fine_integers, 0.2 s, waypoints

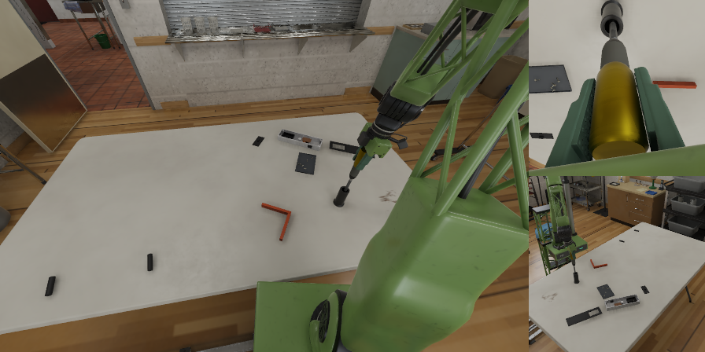R 538 -117 245, 1 14 -99, -100 1 -1, 35. Base. Head 2 48. Camera 19 197 747, 67 2 -74, 3 -100 0
53805,-11661,24496,-21255,21558,1418,3454,0,0,0,336,8360

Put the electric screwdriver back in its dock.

53808,-11762,21396,-21246,21556,1418,0,0,1,0,341,8361
